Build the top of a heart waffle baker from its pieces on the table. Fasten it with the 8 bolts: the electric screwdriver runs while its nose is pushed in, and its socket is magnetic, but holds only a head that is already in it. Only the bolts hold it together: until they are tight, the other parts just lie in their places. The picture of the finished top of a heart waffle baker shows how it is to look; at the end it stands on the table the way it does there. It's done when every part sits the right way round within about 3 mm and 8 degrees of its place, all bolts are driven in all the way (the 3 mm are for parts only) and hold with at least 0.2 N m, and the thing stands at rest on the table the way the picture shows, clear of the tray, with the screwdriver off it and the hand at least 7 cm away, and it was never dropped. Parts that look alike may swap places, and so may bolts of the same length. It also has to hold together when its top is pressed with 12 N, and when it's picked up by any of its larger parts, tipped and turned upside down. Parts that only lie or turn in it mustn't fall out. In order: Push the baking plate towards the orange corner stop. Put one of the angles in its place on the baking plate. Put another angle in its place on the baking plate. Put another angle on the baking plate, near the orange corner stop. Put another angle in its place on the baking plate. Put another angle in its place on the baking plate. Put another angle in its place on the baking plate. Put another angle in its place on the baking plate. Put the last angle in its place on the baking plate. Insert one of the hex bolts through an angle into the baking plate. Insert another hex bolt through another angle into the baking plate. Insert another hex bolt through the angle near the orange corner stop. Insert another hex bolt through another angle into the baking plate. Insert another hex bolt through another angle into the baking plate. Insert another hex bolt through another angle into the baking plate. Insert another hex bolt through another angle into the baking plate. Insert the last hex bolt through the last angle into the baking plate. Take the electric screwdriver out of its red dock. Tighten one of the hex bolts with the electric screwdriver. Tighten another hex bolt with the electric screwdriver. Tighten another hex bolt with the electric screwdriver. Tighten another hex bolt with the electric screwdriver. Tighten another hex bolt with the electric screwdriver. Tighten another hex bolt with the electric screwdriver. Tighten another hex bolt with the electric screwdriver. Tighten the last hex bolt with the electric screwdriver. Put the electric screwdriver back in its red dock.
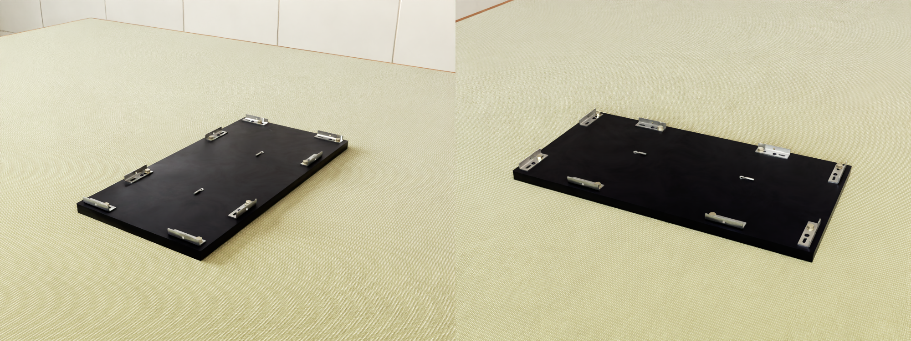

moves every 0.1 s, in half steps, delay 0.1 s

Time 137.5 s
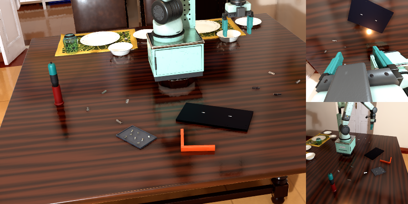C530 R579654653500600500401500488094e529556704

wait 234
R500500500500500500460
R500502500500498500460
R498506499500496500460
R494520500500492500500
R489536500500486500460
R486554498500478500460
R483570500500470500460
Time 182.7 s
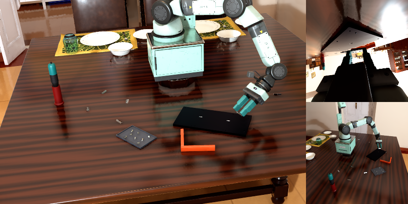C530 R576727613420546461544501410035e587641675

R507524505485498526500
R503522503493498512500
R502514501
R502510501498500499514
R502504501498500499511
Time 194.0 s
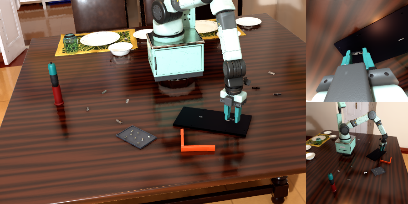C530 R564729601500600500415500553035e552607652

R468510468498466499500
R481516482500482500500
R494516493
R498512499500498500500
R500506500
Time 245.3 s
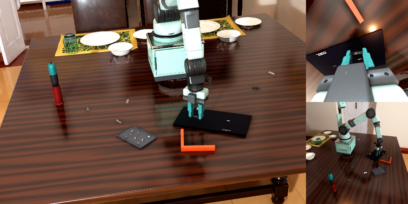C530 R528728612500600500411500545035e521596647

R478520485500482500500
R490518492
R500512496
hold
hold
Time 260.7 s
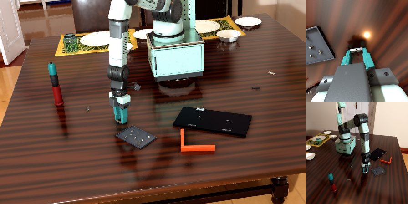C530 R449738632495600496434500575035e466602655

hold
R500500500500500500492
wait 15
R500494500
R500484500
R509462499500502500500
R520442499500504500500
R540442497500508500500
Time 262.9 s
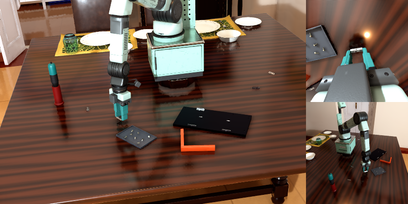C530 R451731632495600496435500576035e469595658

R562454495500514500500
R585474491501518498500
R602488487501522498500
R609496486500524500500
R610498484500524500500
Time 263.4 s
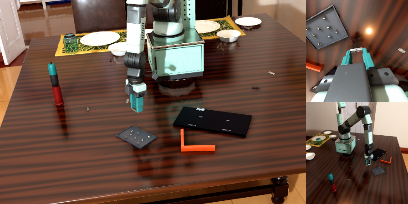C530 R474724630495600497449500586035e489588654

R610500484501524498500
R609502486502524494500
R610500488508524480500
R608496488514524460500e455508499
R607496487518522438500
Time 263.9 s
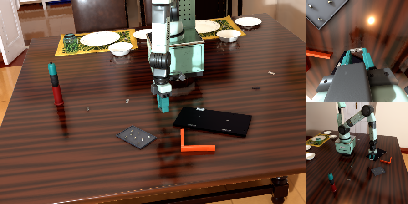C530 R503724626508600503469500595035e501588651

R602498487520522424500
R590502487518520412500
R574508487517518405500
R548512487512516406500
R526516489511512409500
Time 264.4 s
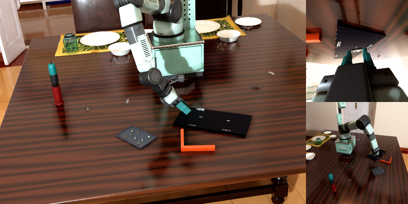C530 R525726624575565512485499599035e461616651

R507520492506506427500
R497524497505502446500
R496524499502502468500e477590514
R498520499501502487500
R499512497
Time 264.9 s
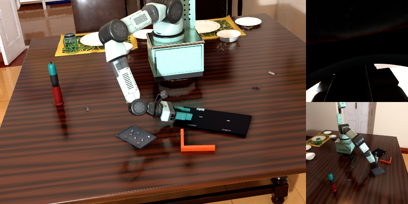C530 R526731623595528511488500599035e449646655

R500506500500500500515
R500504500500500500511
hold
hold
hold
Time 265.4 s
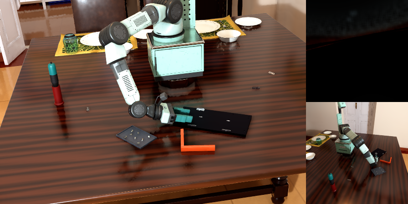C530 R526732623596527511488500599046e449647655

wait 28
R500496500
R500490500
R500488500499500508500
R499492497496500520500
R501496498495500539500
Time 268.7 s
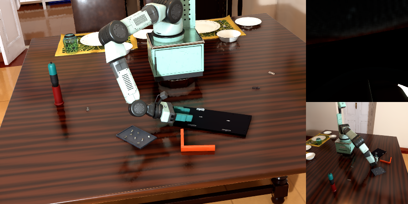C530 R526730622594532511488500599046e450641654

R500500500493498560500
R499500502489492580500
R499502504486480589500
R497500503482468588500e685364465
R496498499476456576500
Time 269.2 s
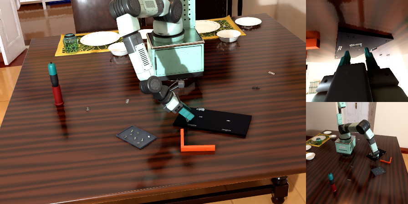C530 R526730623556582512478500598046e480606646

R496498499476448566500
R496498499474434554500
R496498499472416543500
R496500499476406527500
R496500499487404512500
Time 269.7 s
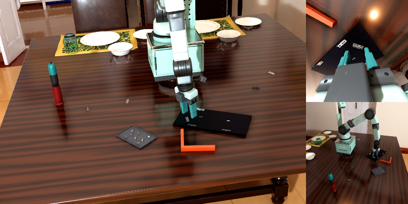C530 R525730623504600502426501567046e518594648

R494502498496406505500
R496500500499406502500
R497500503502404501500
R495502502502406501500
R496502500500406500500
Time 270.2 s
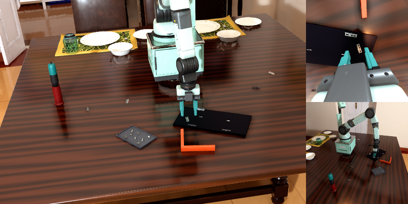C530 R524730623500600500401500486046e514594647

R496500499500404500500
R496500499500406500500
R498500499500406500500
R497500501500406500500
R496500500500408500500
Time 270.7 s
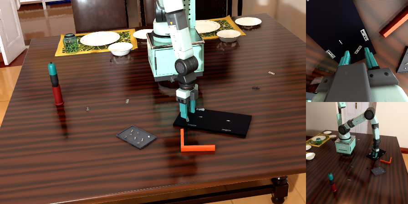C530 R523730622500600500447500415046e507595646

R496502499500416500500
R498502499500432500500
R498504499500452500500
R498508499500472500500
R500510500500486500500
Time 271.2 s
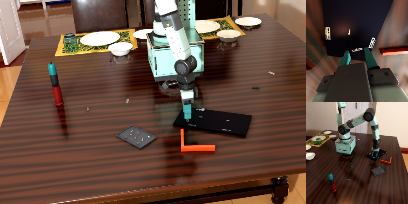C530 R522731622500600500507500400046e500597646

R500510500
R500508500
hold
hold
hold
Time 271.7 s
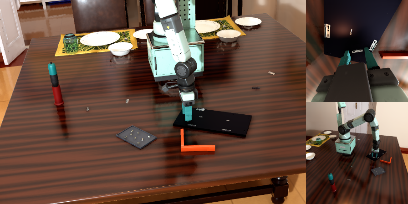C530 R522732622500600500511500401046e501598645

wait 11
R500502500
R500506500
R500510500
R500512500
R500512500
R500508500
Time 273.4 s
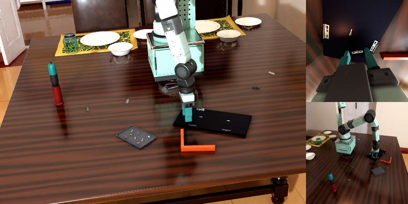C530 R522735622500600500511500401046e502600644

R500504500
hold
hold
R500500500500500500482
hold
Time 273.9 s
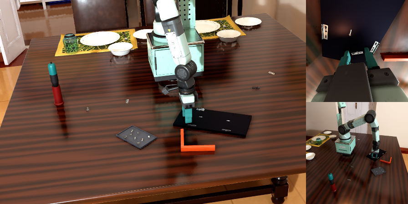C530 R522735622500600500511500401044e502600643

hold
hold
hold
R500500500500500500492
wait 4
R500494500
R500486500
R506472500500496500500
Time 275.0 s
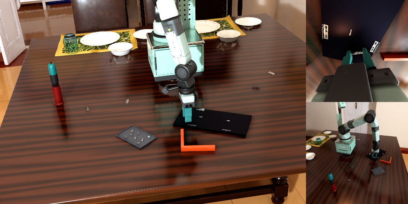C530 R522734622500600500511500401035e502599644

R515458500500492500500e480472518
R535460503500480500500
R555476507500466500500
R579492513500452500500
R592498511500444500500
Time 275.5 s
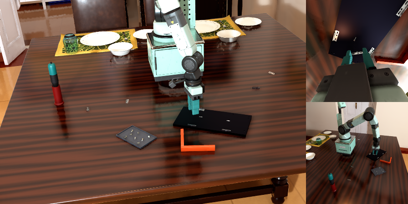C530 R534727624500600500535500406035e504595646

R603498511500440500500
R608498509501438498500
R608498509501436498500
R604500510500438500500
R589504508500444500500
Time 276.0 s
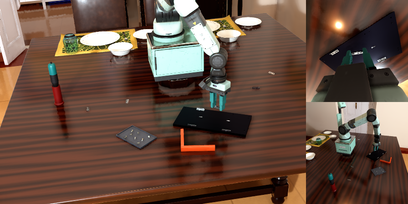C530 R561726627500600500580500440035e517601643

R573510506500454500500
R549518502498470499500
R528526500498484499500
R511522500501492498500
R502514501
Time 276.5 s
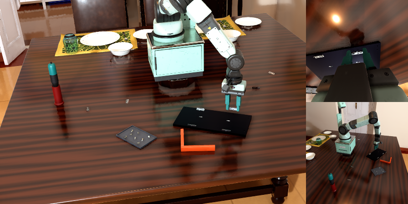C530 R573731628500600500593500463035e524608641

R498506499
hold
hold
R500500500
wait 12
R498500499
R496502499499498502500
R496506499
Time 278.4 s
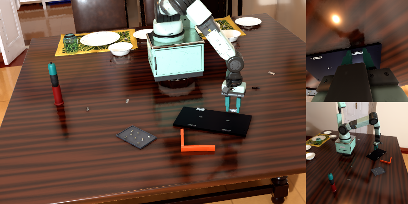C530 R572732627501600500593500463035e524609640

R499510497
R501514498
R502514501
R499510502
hold
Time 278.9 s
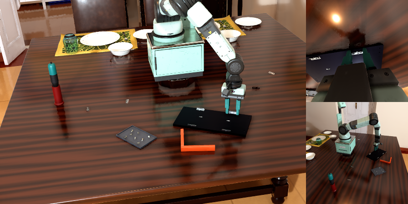C530 R572735627500600500593500463035e525611640

R500502500
hold
R500502500
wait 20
R498502499500500500514
R498502499500500500509
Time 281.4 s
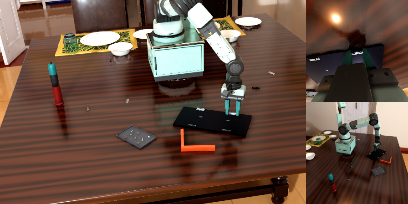C530 R572735627500600500593500463035e525611640

hold
hold
hold
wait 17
R500496500
R502490501
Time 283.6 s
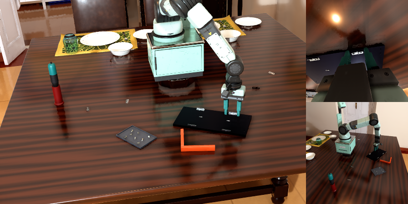C530 R572736627500600500593500463044e525611640

R503478503500500500472
R508460512
R516452524e494464515
R527458541500498500500
R536476560500496500500
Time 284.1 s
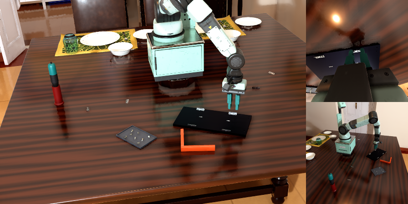C530 R574727631500600500593500463016e525604643

R550490579500494500500
R557496588500494500500
R558500592500494500500
R558498592500494500500
R559496593502494501500
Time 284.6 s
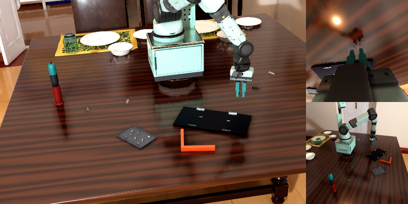C530 R588725652500600499595500468016e542600651

R560496591503494499500
R557500588501496498500
R555502587500496500500e564508534
R558508586500494500500
R557516579500494500500
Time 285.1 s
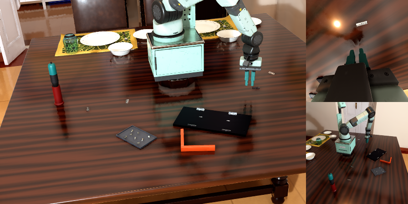C530 R603725676500600500596500473016e560601660

R548526569
R537534554500496500500
R523536533
R512532518
R505522509
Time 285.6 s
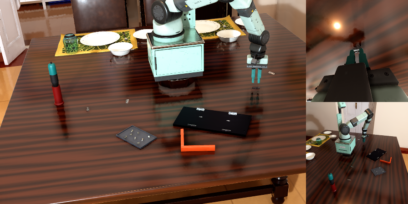C530 R613732691500600500597500476016e572608667

R502510501
hold
hold
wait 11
R498502499
R497502497
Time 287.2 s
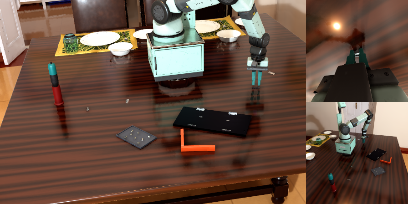C530 R613734691500600500597500476016e573609667

R497506497
R499508497
R501510498
R501508498
R499504497
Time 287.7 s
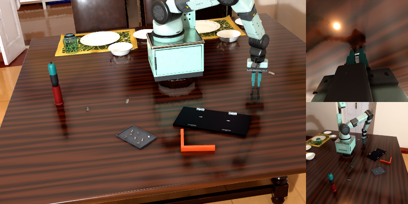C530 R613736690500600500597500476016e573611667

R499500493
R497500492
R499500493501500498530
R498498495
R499492493500500500500
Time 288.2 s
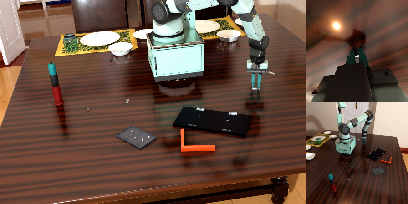C530 R613736689501600500597499476016e572610666

R497492490
R496494483
R495498485
R498498488
R500500494
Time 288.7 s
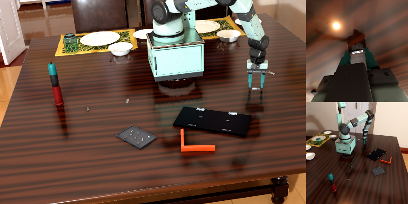C530 R612735686500600500597500476046e570610664

hold
hold
hold
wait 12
R499504502500498500500
R499508502
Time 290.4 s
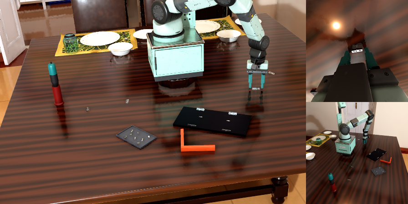C530 R612735685500600500597500477046e570610664

R500510500
R500512500
R500512500
hold
R500502500
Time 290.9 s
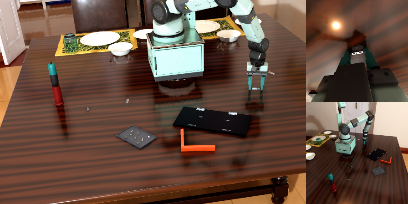C530 R612738685500600500597500477046e571612664

R500502500500500500482
hold
hold
hold
hold
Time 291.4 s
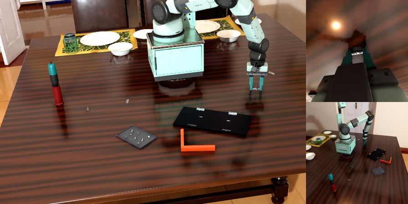C530 R612738685500600500597500477035e571612664

hold
R500498500500500500492
hold
R500500500
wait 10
R500496500
R500488500
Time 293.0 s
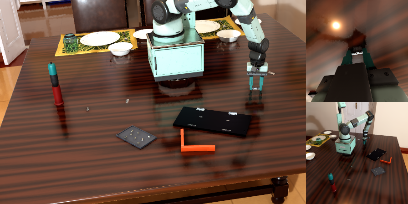C530 R612738685500600500597500477035e571612664

R498470499500502500500
R495446496500506500500e471464492
R487438488500518500500
R477440482502536501500
R461458474502554501500
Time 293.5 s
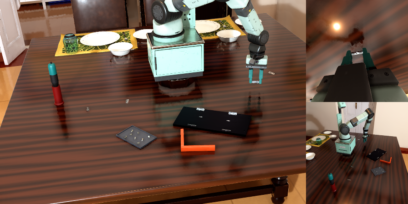C530 R609725683501600500593500464035e564602663

R448480464500572500500
R438494460499582502500
R432496455499590502500
R428498454500592500500
R427500456500592500500
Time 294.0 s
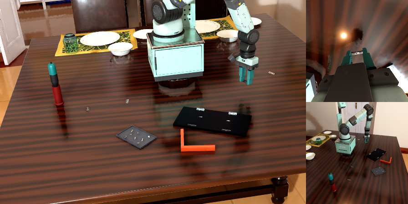C530 R593722672500600500543500410035e556591665

R430500459500592500500
R429500456500594500500
R432502455500592500500
R432502455500592500500
R432502455499592502500
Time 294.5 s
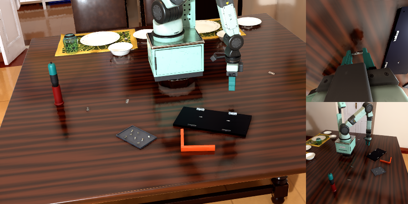C530 R574723661501600500460500409035e551586666

R434498456499590502500
R436498457500590500500
R434500456500592500500
R431502457500594500500
R434502460500590500500
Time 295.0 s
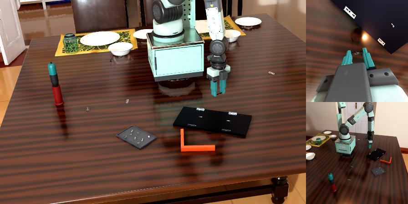C530 R557723649500600500405500470035e542585662

R432500460500592500500
R431500457500592500500
R431500457500592500500
R433500458500590500500
R433500458500592500500
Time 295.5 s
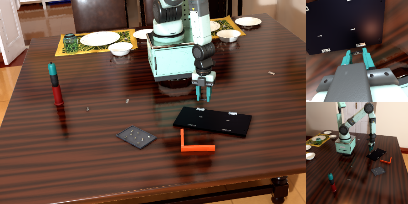C530 R538723638500600500415500553035e529585656

R435500459500590500500e452506485
R435500459500592500500
R437500459497590501500
R438502460499590502500
R439506458500588500500
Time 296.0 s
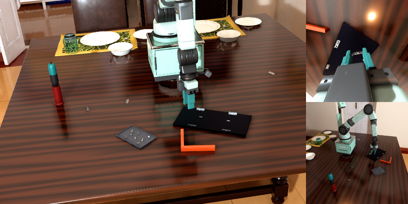C530 R521723626500600500483500599035e519587653

R444516462500578500500
R453526468498564499500
R466532478500546500500
R479532487499528502500
R492526493499512502500
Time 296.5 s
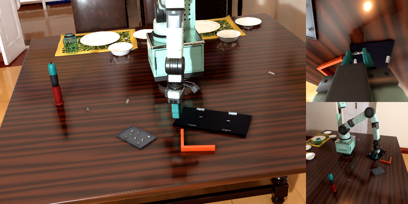C530 R510729619500600500536500593035e515594647

R499516497500504500500
R500506500
hold
R500502500
hold
hold
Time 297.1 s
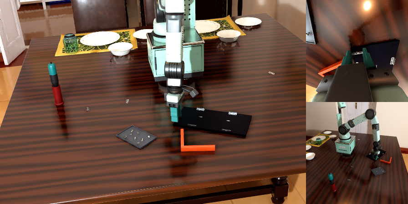C530 R510732619500600500537500593035e515596646

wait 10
R499500502
R500502504497500501500
R500506504
R499510502
R499514502
R500514500
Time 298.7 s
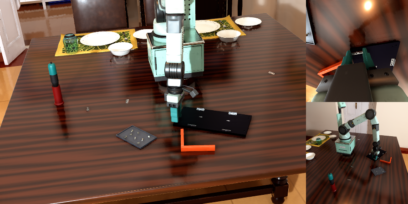C530 R510733619499600499537501593035e515598645

R500510500
R500506500
R500504500
R498502499
hold
